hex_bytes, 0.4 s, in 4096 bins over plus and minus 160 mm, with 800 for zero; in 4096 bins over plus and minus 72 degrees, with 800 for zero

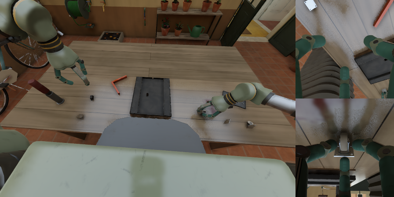R 347 572 267, -46 89 1, -44 -22 -87, 29, tips 0 -23 147, 20 11 147, -20 11 147. L -312 338 320, 0 100 0, 8 0 100, 69, tips 0 43 147, 37 -21 146, -37 -21 146. Base. Camera 1359, 0 85 53, 100 0 0

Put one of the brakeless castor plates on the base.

800800800800800800DE28008418007C67E880083A7E1800800800800800800800831800800800800800800800800800800800800
